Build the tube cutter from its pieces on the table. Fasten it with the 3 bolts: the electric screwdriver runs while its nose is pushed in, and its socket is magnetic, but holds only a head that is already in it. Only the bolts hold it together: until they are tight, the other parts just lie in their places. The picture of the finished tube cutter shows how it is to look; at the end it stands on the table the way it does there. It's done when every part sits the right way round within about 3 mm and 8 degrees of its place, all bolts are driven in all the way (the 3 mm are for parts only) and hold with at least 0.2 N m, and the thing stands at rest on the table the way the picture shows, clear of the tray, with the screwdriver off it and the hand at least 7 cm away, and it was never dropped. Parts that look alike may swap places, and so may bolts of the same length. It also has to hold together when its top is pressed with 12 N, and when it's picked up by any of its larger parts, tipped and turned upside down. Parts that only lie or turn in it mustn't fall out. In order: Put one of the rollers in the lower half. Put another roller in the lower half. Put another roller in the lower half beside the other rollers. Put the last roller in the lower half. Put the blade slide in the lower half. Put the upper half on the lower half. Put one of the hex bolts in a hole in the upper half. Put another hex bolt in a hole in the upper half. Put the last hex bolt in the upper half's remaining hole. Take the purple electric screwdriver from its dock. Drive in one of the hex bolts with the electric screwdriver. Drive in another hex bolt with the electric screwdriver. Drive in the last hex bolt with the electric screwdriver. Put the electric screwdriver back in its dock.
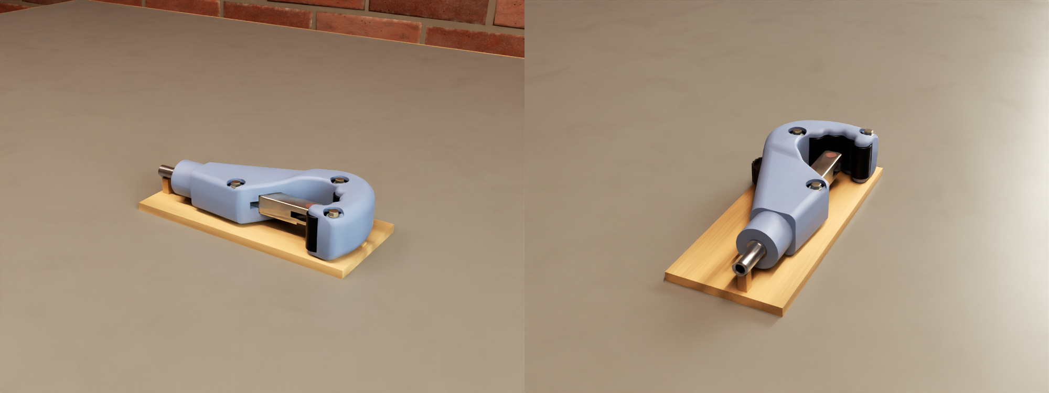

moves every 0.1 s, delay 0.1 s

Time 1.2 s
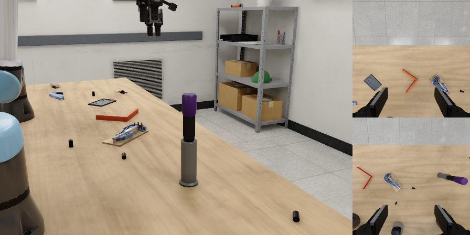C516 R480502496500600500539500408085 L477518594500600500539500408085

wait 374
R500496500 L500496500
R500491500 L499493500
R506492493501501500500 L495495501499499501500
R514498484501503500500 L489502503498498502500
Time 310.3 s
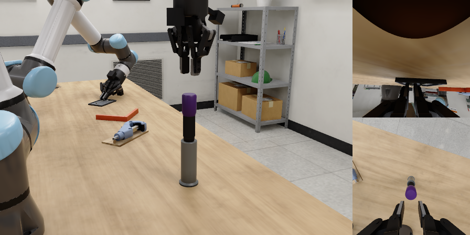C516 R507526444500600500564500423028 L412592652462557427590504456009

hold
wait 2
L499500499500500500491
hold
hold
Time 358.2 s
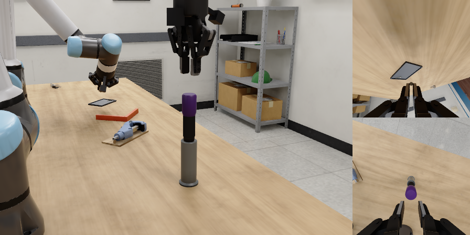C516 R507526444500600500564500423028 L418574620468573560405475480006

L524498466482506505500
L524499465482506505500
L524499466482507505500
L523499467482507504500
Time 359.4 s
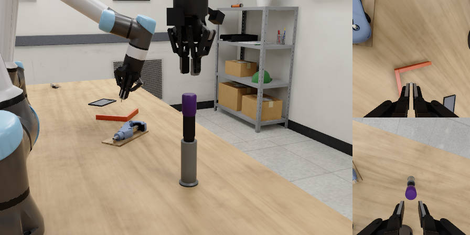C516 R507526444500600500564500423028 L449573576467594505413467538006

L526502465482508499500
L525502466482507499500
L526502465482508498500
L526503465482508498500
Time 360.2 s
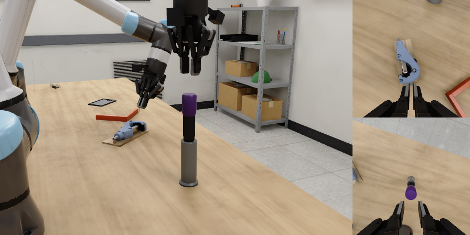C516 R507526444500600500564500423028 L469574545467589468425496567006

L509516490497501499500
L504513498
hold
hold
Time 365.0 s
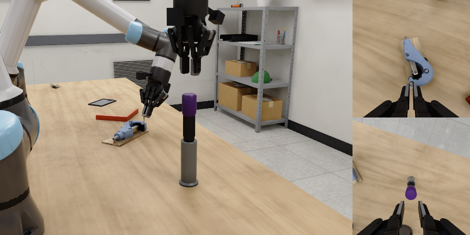C516 R507526444500600500564500423028 L473580541469587463427502568006

L500503500
L500502499
L500502499
hold
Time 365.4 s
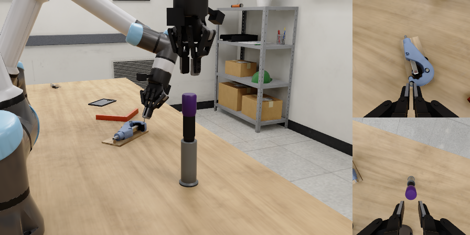C516 R507526444500600500564500423028 L473581541469587463426502568006

L499501500
L500501501
L500501501
hold
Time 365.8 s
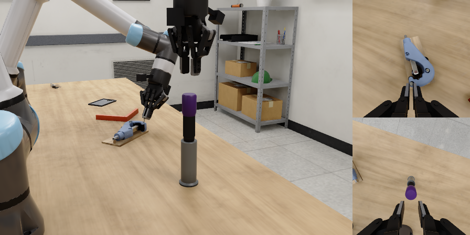C516 R507526444500600500564500423028 L473582541469587463426502568006

L499501500
hold
L500502500
hold
hold
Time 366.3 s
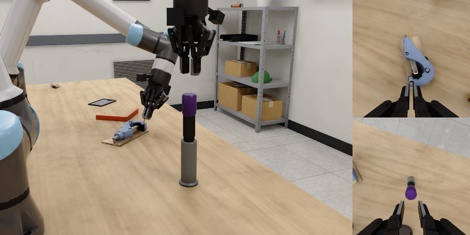C516 R507526444500600500564500423028 L473582541468587463426502568006

hold
L500502499
hold
hold
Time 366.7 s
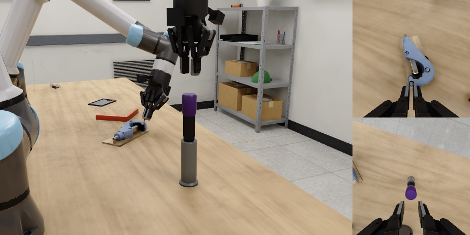C516 R507526444500600500564500423028 L473583541468587463427502568006

hold
hold
hold
hold
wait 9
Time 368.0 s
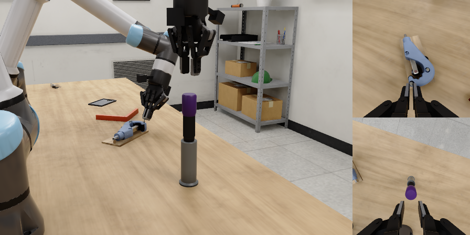C516 R507526444500600500564500423028 L473583541469587463427502568006

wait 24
L500501500499500499500
L500502500497500498500
L500503500
L500503501
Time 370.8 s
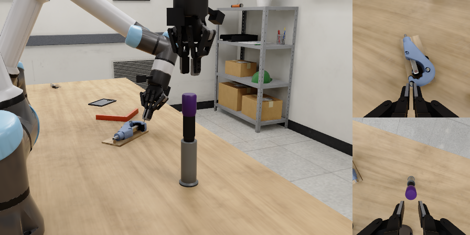C516 R507526444500600500564500423028 L473583541470587461427505568006

L499503500
L499503500
hold
L499501500500500500514
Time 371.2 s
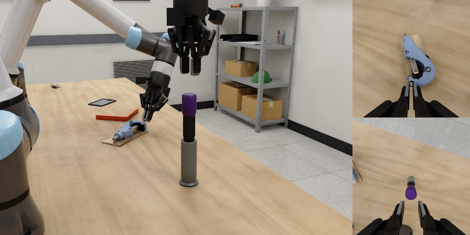C516 R507526444500600500564500423028 L473584541470587461427505568006

L499501500500500500507
L500500500
hold
hold
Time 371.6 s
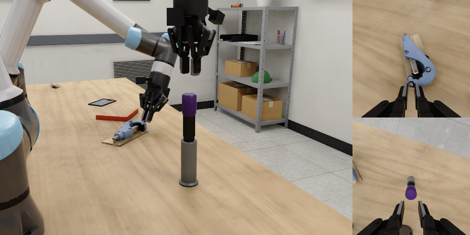C516 R507526444500600500564500423028 L473584541470587461427505568013

hold
hold
hold
hold
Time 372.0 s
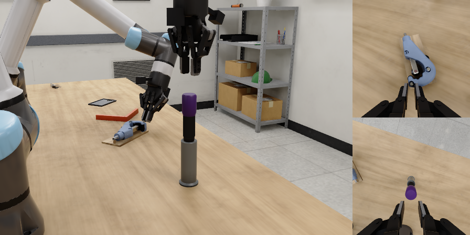C516 R507526444500600500564500423028 L473584541470587461427505568013

hold
hold
hold
hold
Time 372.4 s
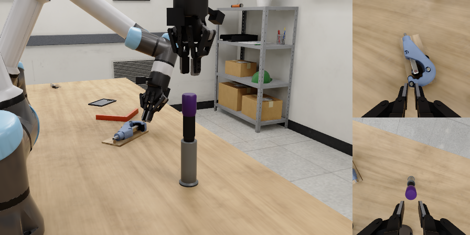C516 R507526444500600500564500423028 L473584541470587461427505568013

hold
hold
hold
hold
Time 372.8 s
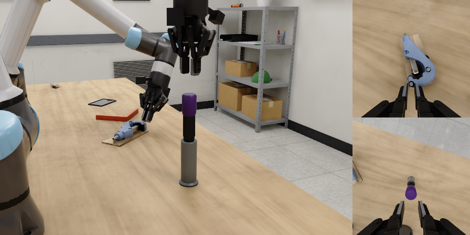C516 R507526444500600500564500423028 L473584541470587461427505568013

hold
hold
hold
hold
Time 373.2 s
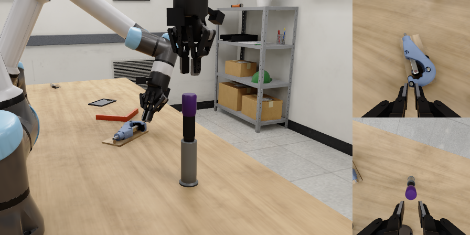C516 R507526444500600500564500423028 L473584541470587461427505568013

hold
hold
hold
hold
